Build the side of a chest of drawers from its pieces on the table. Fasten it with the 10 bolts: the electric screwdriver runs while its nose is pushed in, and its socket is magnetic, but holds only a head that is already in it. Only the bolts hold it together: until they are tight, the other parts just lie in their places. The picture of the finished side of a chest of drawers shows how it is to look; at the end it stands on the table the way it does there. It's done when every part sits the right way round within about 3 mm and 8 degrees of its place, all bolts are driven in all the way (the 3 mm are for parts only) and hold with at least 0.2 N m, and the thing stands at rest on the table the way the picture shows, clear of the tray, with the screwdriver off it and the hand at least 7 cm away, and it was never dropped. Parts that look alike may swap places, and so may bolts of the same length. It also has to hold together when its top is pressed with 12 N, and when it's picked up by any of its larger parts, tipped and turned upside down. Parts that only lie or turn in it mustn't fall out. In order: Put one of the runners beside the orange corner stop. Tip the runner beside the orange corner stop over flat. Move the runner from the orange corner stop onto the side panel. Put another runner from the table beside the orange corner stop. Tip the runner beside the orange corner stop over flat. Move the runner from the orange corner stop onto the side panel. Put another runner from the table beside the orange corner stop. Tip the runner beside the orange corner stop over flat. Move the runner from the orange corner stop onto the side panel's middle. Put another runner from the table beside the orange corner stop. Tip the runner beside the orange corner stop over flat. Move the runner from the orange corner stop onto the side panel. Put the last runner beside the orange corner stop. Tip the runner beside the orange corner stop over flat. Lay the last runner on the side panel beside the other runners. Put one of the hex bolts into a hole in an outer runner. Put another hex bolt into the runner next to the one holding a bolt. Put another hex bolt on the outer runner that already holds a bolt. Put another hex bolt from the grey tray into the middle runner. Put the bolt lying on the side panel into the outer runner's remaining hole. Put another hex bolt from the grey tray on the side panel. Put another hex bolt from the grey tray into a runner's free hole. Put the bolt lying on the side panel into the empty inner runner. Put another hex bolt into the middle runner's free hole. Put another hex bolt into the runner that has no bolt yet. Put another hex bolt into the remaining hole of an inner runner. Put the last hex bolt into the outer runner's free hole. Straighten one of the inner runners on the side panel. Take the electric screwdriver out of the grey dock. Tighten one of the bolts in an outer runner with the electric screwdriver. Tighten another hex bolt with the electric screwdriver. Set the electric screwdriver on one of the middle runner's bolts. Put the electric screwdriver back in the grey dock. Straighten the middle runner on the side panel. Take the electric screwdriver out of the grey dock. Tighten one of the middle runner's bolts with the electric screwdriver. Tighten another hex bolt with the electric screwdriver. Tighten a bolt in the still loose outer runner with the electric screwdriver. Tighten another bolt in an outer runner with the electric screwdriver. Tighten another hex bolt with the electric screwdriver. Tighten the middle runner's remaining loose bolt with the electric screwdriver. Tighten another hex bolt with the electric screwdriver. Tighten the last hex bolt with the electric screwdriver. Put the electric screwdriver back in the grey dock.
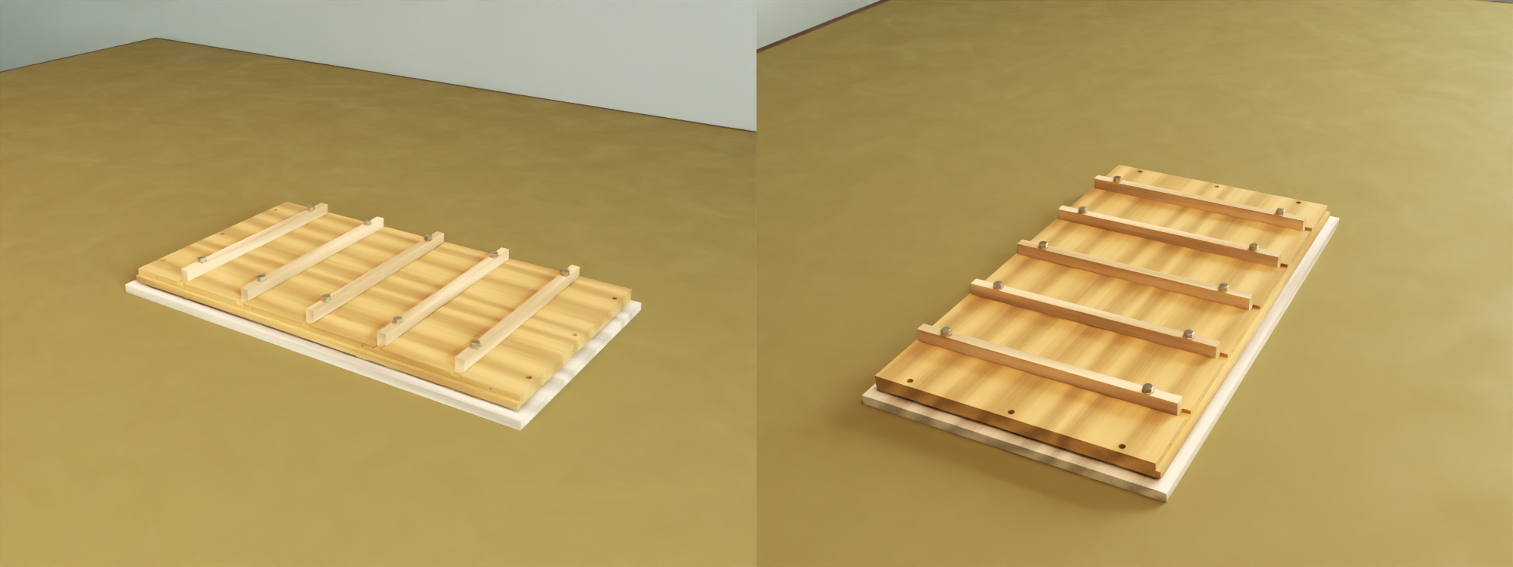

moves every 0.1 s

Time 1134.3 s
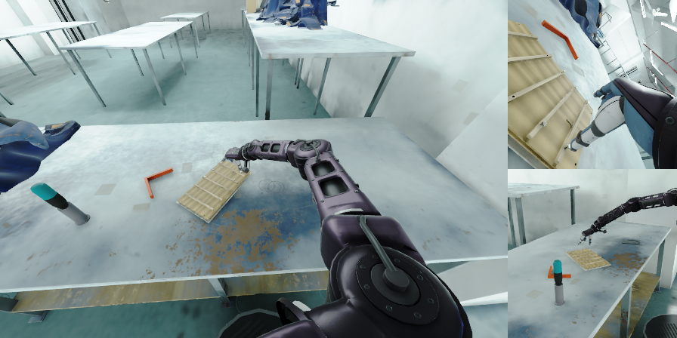C545 R474640397485595527411475539059t513490603i513586605m505536563r491534556l482533550e538574330 E466544

B503505519
B505510535
B506512542
R497499498 B506510538
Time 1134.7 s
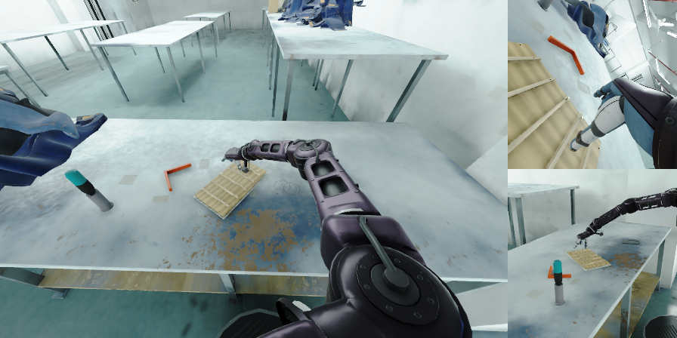C545 R474640397485595527411475539059t513490603i513586605m505536563r491534556l482533550e541574329 E466544

B504506523
B502504513
B504505520
B507508534
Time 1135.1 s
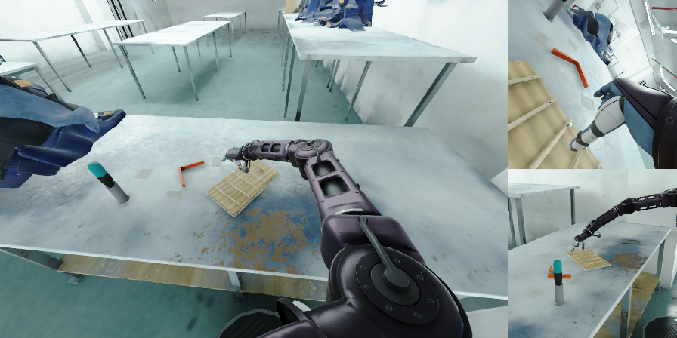C545 R474639397484595527412474539059t513490603i513586605m505536563r491534556l482533550e539574330 E466544

B508511542
B507509536
B504505520
hold
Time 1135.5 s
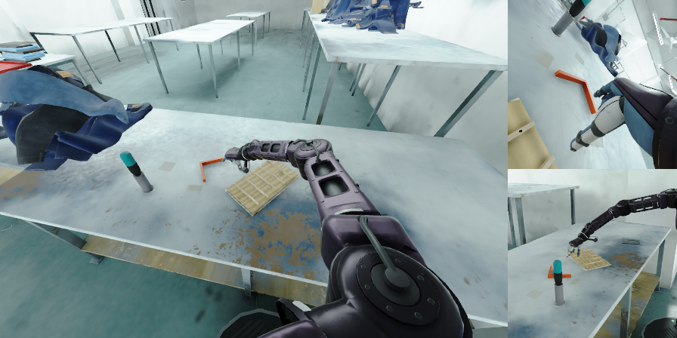C545 R475640396485595527411475539059t513490603i513586605m505536563r491534556l482533550e540574330 E466544

hold
hold
hold
hold
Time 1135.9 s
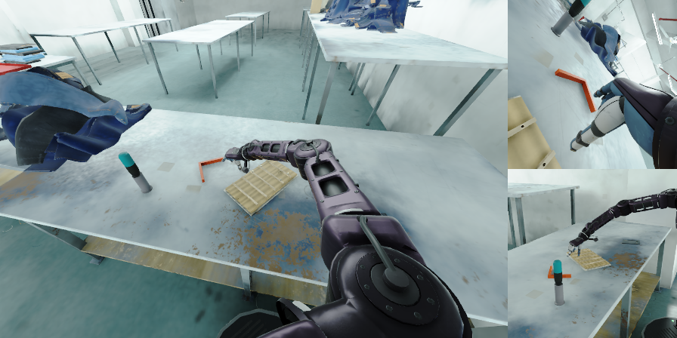C545 R474640397485595527411475539059t513490603i513586605m505536563r491534556l482533550e538574330 E466544

hold
hold
hold
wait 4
R500498499
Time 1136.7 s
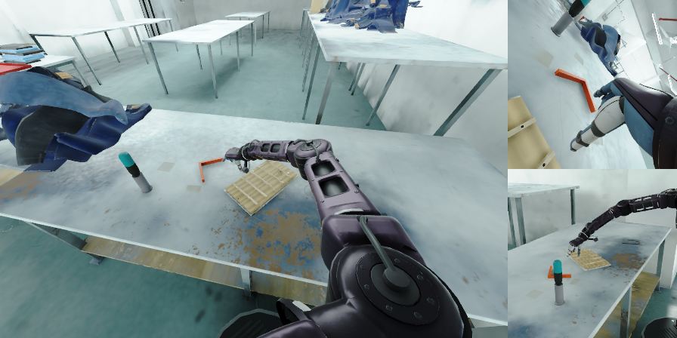C545 R474640397485595527411475539059t513490603i513586605m505536563r491534556l482533550e538574330 E466544

hold
Re505501502
hold
Re507502504
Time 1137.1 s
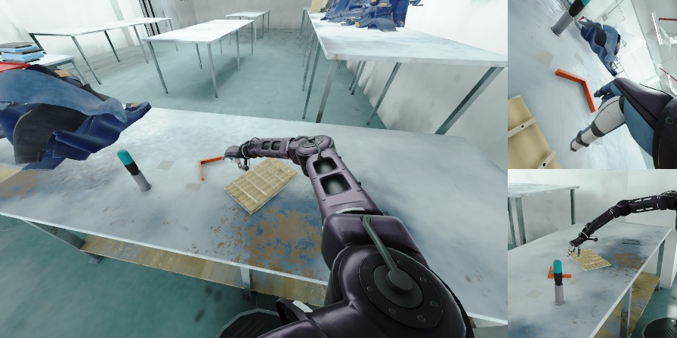C545 R474637397485595527411475539059t513490603i513586605m505536563r491534556l482533550e539572330 E466544

Re507502503
Re508504504
Re510505504
Re511507505
Re512508505
Re513509505
R499500498e513510505
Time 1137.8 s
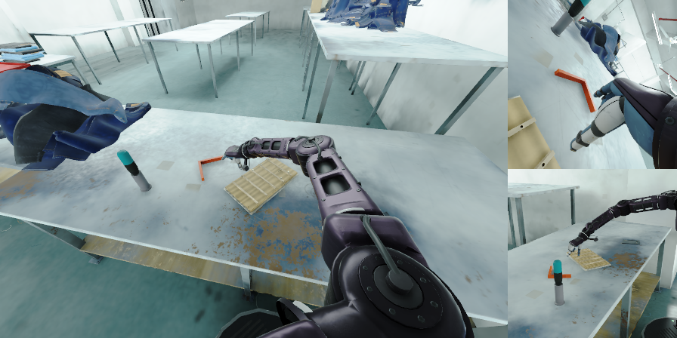C545 R474637397485595527411475539059t513490603i513586605m505536563r491534556l482533550e539572330 E466544

Re513510505
Re510505505
R500497500e506499505
hold
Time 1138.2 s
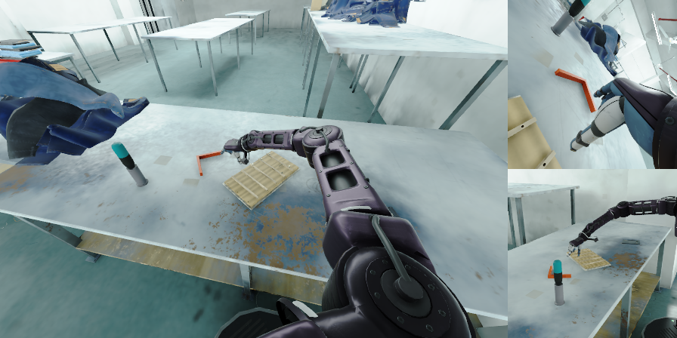C545 R474627397485595527411475539059t513490603i513586605m505536563r491534556l482533550e542564331 E466544

hold
hold
hold
hold
R501500499t500505501i500496500
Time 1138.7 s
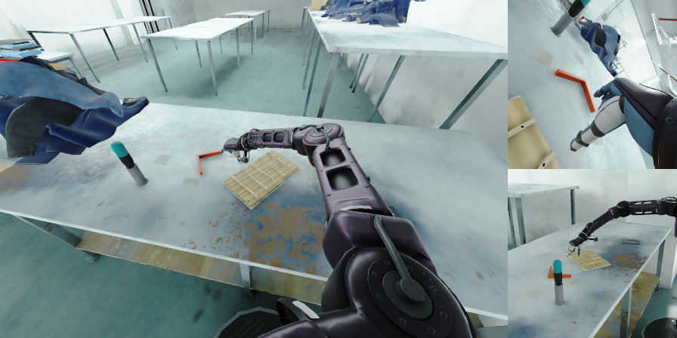C545 R474627397485595527411475539059t513490603i513586605m505536563r491534556l482533550e542564331 E466544

R509500500499502500500t500510499i500489494
R520500501498504500500t500513494i500489491
R530500502496506500500t500513488i500492487
R537501503495507500500t500510488i501492490
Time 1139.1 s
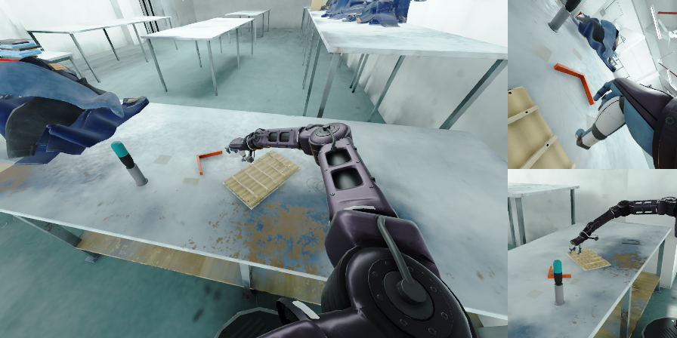C545 R482628397486596524413476544037t513505598i513572597m505536563r491534556l482533550e547563331 E466544

R543502505495509501500t501511492i501490495
R545503505495510501500t501511497i501490498
R547503505494510500500t501510499i501488500
R547502505493510500500t501510500i502488500
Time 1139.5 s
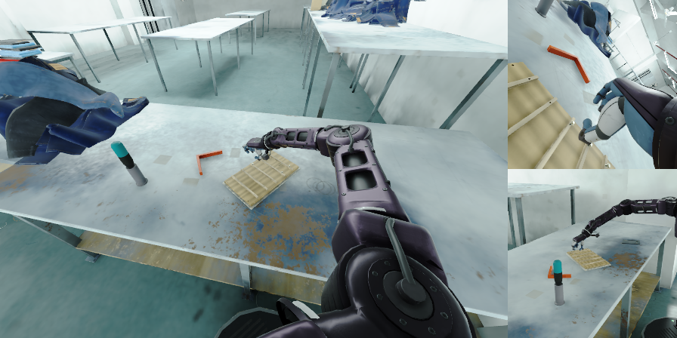C545 R500629400488598518421479557017t514518591i514559592m505536563r491534556l482533550e556563328 E466544

R547503504493510500500i501495500
R547504503494510500500i500495500
R547505503495509500500t500505500
R547505503494509501500t499499498i501493497m500500499r500500499
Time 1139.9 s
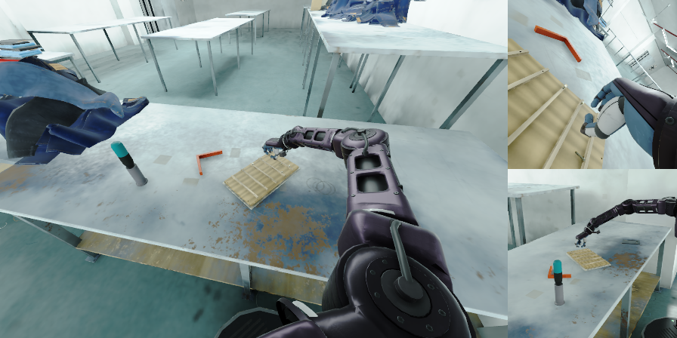C545 R520631402489599511430485569006t515525591i515551592m505536563r491534556l482533550e563564325 E466544

R542507503495509500500t501508495i503488493m500500498r500500497l500500498
R534509503496508500500t502515491i504484489m500500497
R523510502497505500500t502515492i502487492m500500497l501500498
R515509502498503500500t499497502i498509505m500500502r500500502l500500501
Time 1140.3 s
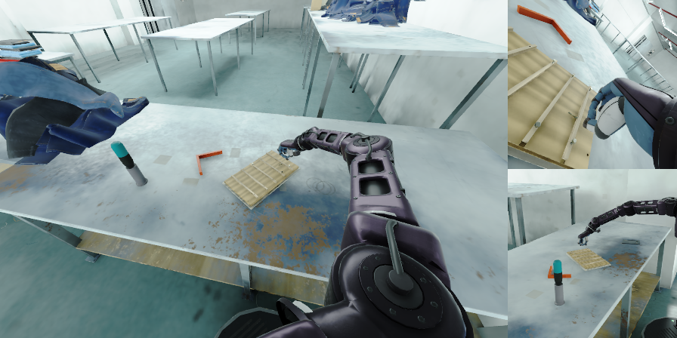C545 R535635403489599506438489577000t515532587i517542587m505536559r491534553l482533548e565567324 E466544

R508508501499502500500t499496503m500500502r500500502
R504508499t499496503i498508504
Rt500498502m500501501r500500501l500500501
hold
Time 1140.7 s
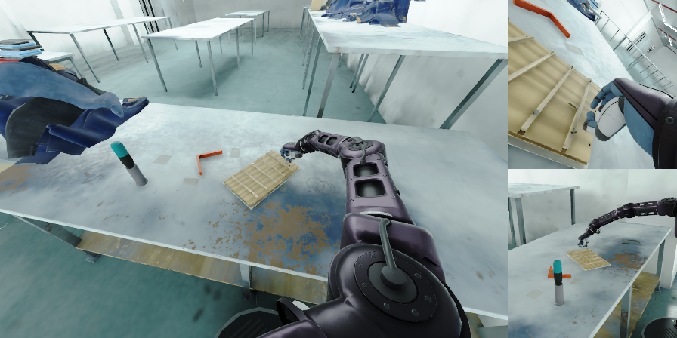C545 R538638404489599505439490579002t514529590i515550592m505536562r492534555l482533549e564570324 E466544

hold
hold
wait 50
R498500498500500501500
R495502496500502504500
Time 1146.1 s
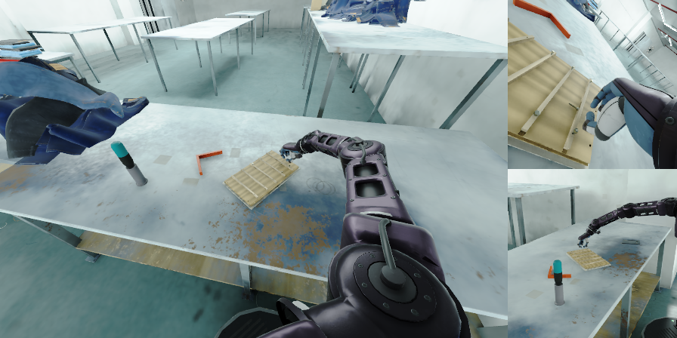C545 R537638403488599505439489579002t514528590i515550592m505537562r492534555l482533550e564570324 E466544

R493503495499503507500
R491504494499504510500
R490506493499504510500
R491506494499504509500
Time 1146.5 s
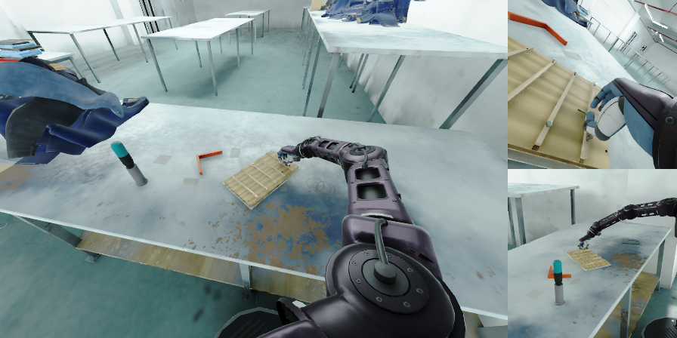C545 R534641402477597504445484582002t514528590i515550592m505537562r492534555l482533550e565573322 E466544

R493506496500503507500
R495506497500502504500
R497506498500501502500
R498504499
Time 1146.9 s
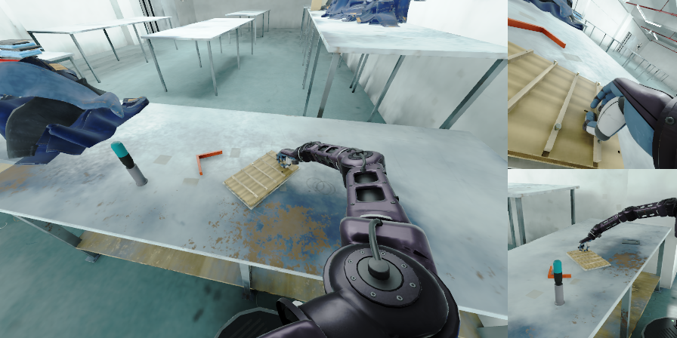C545 R531644401470595504449480584002t514528590i515550592m505537562r492534555l482533550e565576322 E466544

R499503498
hold
hold
Rt500499501
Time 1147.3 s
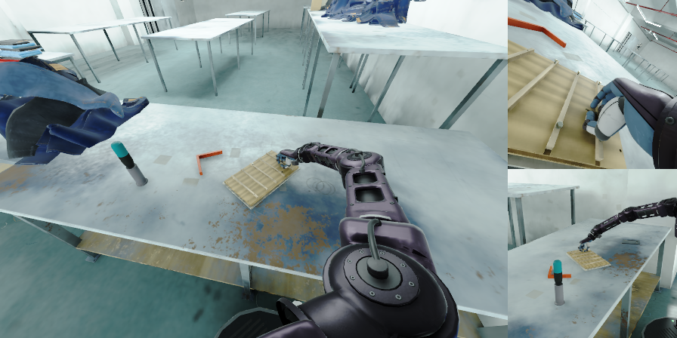C545 R531644401470595504449480584002t515529590i515550592m505537562r492534555l482533550e565577322 E466544

hold
hold
hold
Rt500499501
